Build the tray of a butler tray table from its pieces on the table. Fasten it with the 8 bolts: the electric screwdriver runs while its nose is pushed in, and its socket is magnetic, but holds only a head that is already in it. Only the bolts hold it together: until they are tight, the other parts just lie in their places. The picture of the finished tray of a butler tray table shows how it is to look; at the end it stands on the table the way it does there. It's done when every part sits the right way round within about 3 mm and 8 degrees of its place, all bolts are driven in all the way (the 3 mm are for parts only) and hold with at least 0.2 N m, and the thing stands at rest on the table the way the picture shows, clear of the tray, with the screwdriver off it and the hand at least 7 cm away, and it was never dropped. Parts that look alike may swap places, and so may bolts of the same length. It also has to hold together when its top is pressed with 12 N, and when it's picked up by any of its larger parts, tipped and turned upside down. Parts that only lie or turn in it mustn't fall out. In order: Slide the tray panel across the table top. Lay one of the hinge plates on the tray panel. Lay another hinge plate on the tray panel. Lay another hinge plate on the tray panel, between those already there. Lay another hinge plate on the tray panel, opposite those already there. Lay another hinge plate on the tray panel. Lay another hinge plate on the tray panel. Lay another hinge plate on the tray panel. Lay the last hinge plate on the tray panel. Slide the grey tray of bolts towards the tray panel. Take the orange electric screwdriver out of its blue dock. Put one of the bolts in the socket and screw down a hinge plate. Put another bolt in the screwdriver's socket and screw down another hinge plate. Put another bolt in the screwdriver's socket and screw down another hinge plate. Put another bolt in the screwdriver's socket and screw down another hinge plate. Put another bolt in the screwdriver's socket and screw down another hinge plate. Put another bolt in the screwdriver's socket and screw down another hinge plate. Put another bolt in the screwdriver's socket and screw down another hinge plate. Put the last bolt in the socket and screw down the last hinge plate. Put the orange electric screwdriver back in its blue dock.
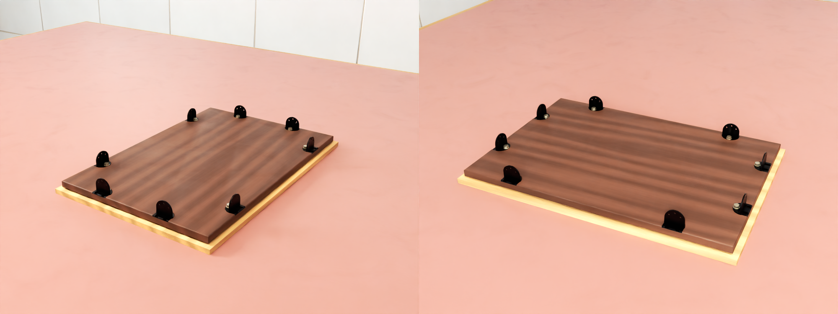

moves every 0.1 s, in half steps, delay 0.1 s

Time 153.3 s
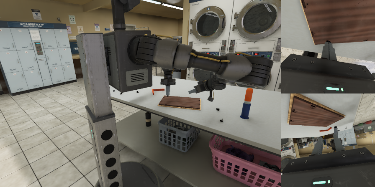C519 R584585496458550575413500451034e599530384 L548603534493598481582495443000e512516590

L451520527547476537500e572450410
Re500492502 L460512525539478530500e560464417
L466512522532484524500
L481502515524490515500e530486450
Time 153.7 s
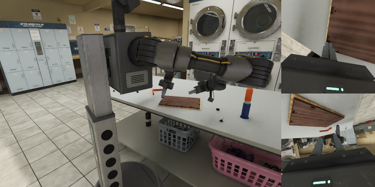C519 R584585496458550575413500451034e599531384 L539607539471595507587530461000e525507574

Re500502500 L487506507512494508500
L497500503505498503500
hold
hold
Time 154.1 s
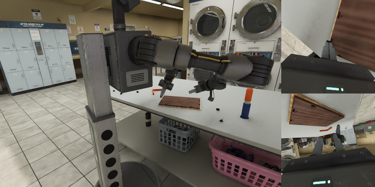C519 R584585496458550575413500451034e599529384 L537607540465593513587537467000e529504567

hold
R502498500
hold
hold
hold
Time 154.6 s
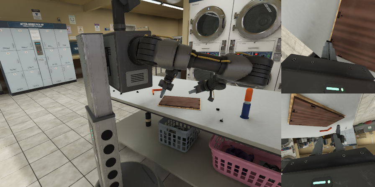C519 R584585496458550575413500451034e599530384 L537608540465593513587537467000e529505567

hold
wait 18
L500508498500500502500
L500516498
L498522498
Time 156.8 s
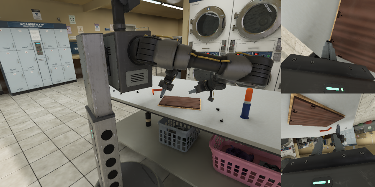C519 R584585496458550575413500451034e599530384 L537609540465593513586538467000e529505567

L498524498500498500500
L500522498
L502520500
L500516500
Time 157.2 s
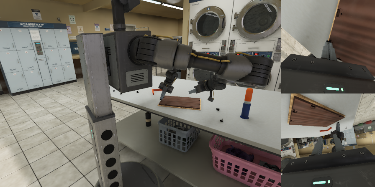C519 R584585496458550575413500451034e599530384 L537613540465593513587538467000e530509566

L500514498
L500510498
L500506500
L500504500
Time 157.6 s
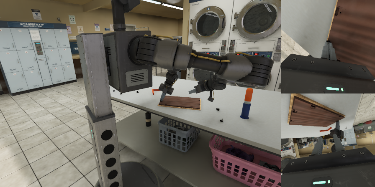C519 R584585496458550575413500451034e599530384 L537616540464593513587538467000e530512565

hold
L500502500
L500502500
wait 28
L502500500
L502500500499500496500
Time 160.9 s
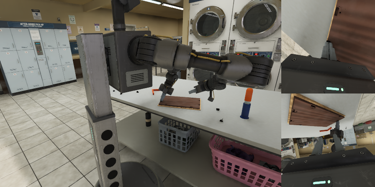C519 R584585496458550575413500451034e599530384 L537616540464593513587538467000e530512565

L502500500496500491500
L500502502494500483500
L498504502491500477500
L498504502490500472500
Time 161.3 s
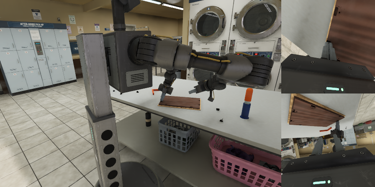C519 R584585496458550575413500451034e599530384 L537616540472595511589530466000e528511568

L498504500489500470500
L498504500490500472500
L498504500490500475500
L498504500492500483500
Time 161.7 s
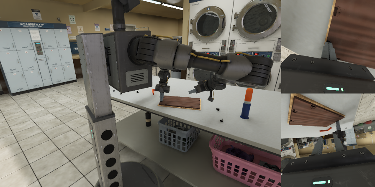C519 R584585496458550575413500451034e599530384 L537617540492600504593509465000e521511580

L498502500494500489500
L498502500497500495500
hold
L500502498
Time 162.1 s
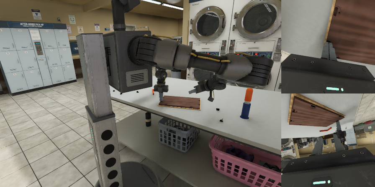C519 R584585496458550575413500451034e599530384 L537617540500600500593500465000e516512585

hold
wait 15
L500502500500500500514
hold
hold
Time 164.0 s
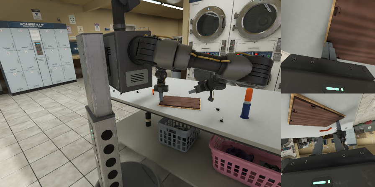C519 R584585496458550575413500451034e599530384 L537617540500600500594500465000e516512585

hold
hold
L500494498
L500488498
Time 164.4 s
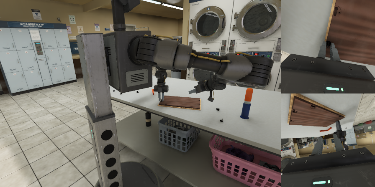C519 R584585496458550575413500451034e599530384 L537617540500600500594501465014e516512585

L500478498
L500468498
L500462500
L500464502e498466500
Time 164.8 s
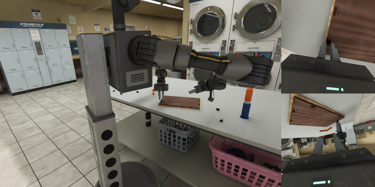C519 R584585496458550575413500451034e599530384 L537613540500600500594500465014e516509585

L500472502
L500480500
hold
hold
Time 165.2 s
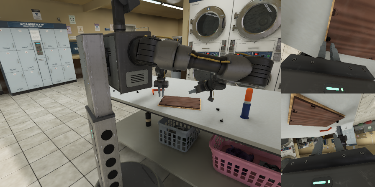C519 R584585496458550575413500451034e599530384 L537607540500600500593500465014e516503585

hold
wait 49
R500500500500500500536 L500498500500500500540
R499498496501498496500 L497494503500500500540
R500496490499494488500 L494486510500502500540
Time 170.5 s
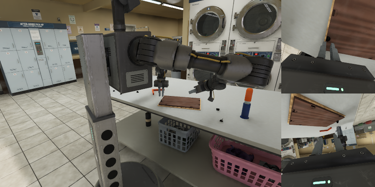C519 R584585496458550575413500451034e599530384 L537607540500600500593501465021e516503585

R501488477498486474500 L489472517500504500540
R501480467499476459500 L485456524500504500527
R503474456499466447500 L476442532500506500500
R500474447497458439500 L470430539500508500500
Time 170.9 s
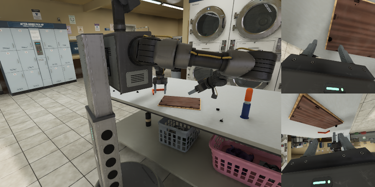C519 R584583491461559570421518441070e600525382 L535600544500600500593500462070e513499588

R502472442494450436500e505422493 L469424544498508500500e440434536
R503472440492444436500 L472424547498508500500
R507470439491442439500 L472424551500508502500
R507472439489440443500 L471424554500508502500
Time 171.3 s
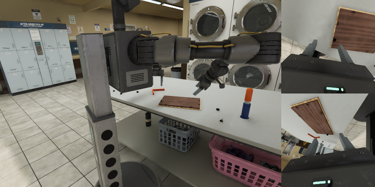C519 R585577479469577555460542419070e600510380 L529585553500600500590500457070e501486596

R509470439486436448500 L472422551500508500500
R509466439485434450500 L474422549500508500500
R505466439481432453500e496428517 L477428544500508502500e431452513
R503468438480430457500 L480434539500506502500
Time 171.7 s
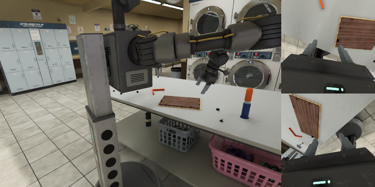C519 R587571467480591537515540409070e600498380 L523569563500600500588500452070e485476602

R505470438477428462500 L482448531500504500500
R507468437474426467500 L486464521500504500500
R508470443474432473500e490430529 L492482512
R509472449474438477500e484422528
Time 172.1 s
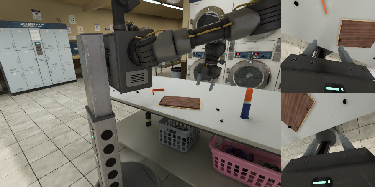C519 R588564454492599515565516426070e598486384 L520560569500600500586500449070e474470603

R507478459480452484500e481428525
R502484473486466491500
R501490485491482496500
R501496494
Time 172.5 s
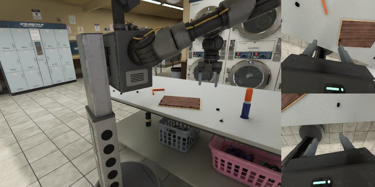C519 R589560447500600501585501448070e595472388 L520559569500600500586500449070e474469603

L500500500
R500500500500500500500
hold
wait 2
R499500496 L502500498 B500500495
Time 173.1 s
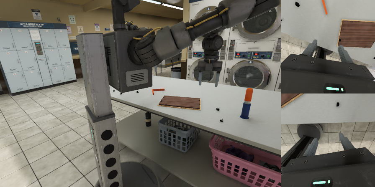C519 R589560447500600500586500449070e595472389 L520560569500600500586500449070e474469603

R498500490500502500500 L509500494500502500500 B500500487
R497500478500506500500e493496479 L520500489500506500500 B500500478
R499500466500508500500 L529498483500508500500 B500500470
R498500462500508500500 L530498479500508500500 B500500461
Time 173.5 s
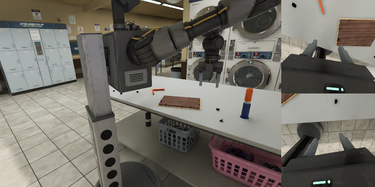C519 R588560441500600500583500445070e592472383 L525560566500600500583500445070e481469602

R494500462500508500500 L530498477500508500500 B500500453
R492500465500508500500 L530500479500508500500 B500500446
R491500467500508500500 L526500480500506500500 B500500441
R490500472500506500500 L522500481500506500500 B500500433
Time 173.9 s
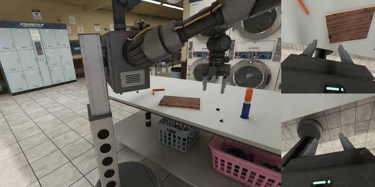C519 R583560418500600500572500430070e579472360 L544559553499600500572500430070e505468594

R488500474500506500500 L518500480500506500500 B500500428
R489500476500506500500 L516500478500506500500 B500500424
R489500478500506500500 L512498481500506500500e514492479 B500500420
R488500484500504500500 L509498484 B500500418
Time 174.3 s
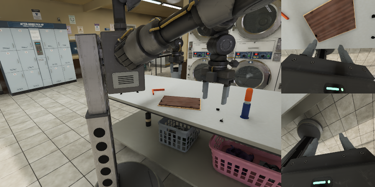C519 R570560389500600500552500415070e552474333 L566560529499600500552500415070e537468578

R487498488 L508500488500504498500 B500500414
R490498490500502500500 L504500489 B500500415
L503500493 B500500414
R498500498500502500500 B500500414
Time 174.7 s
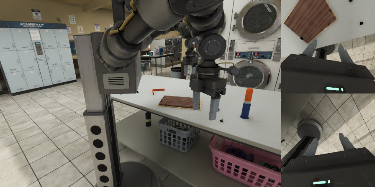C519 R548560363500600500528500404070e517475312 L582560499499600500527500404070e565467554

B500500417
R503500503 L499500504 B500500419
R505498505500498500500 L498498509 B500500422
R510498506500496500500 L499498515500498500500 B500500427
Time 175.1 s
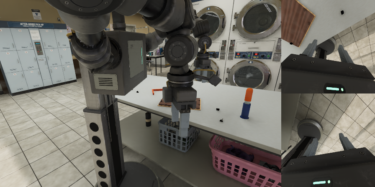C519 R522560344500600500503500400070e480475303 L588560468499600500503500400070e586468525

R514498507 L500500516500496500500 B500500431
R518500508500496500500 L500500518500496500500 B500500437
R521500510500494500500 L501500522500494500500 B500500444
R525500509500494500500 L502500528500494500500 B500500451
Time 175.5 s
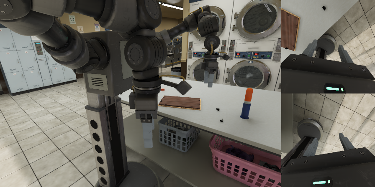C519 R501560336500600500485500401070e452474304 L588560445499600500485500401070e597468502

R529498510498494500500 L503500530500494500500 B500500458
R531498510498494500500 L505500532500494500500 B500500466
R531500510500492500500e536486506 L505500534500492500500 B500500475
R535500509500492500500 L506500538500492500500 B500500484
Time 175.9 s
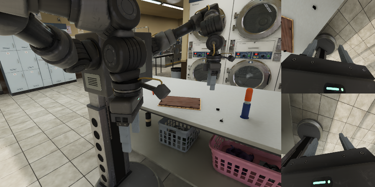C519 R491560333500600500477500403070e439473307 L587559435500600500477500403070e603468490

R537500510500492500500 L506500538500492500500 B500500492
R535500511500492500500 L506502538500492500500
R531498510500492500500 L505500532500492500500
R520498506 L502500520
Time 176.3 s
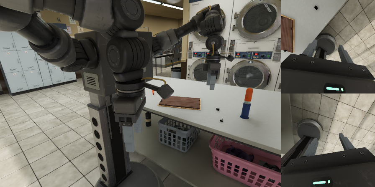C519 R495560334500600500480500402070e444471309 L588560439500600500480500402070e605469495

R511500504 L500498510500498500500
hold
hold
hold
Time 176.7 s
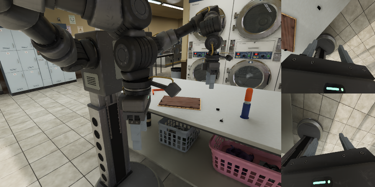C519 R497560335500600500481500402070e445471309 L588559441500600500481500402070e605469496

hold
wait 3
B501500500
B510500499
R498500498 L500500498 B524500497
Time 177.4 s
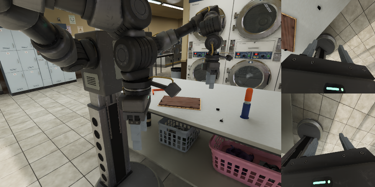C519 R497560335500600500481500402070e445471309 L588559441500600500481500402070e605469496

R499502494 L504502491 B540500495
R502506489500502502500 L509506484500502502500 B550500494
R502506491 L507504486 B556500493
R498502498 L501502494500502500500 B557500492
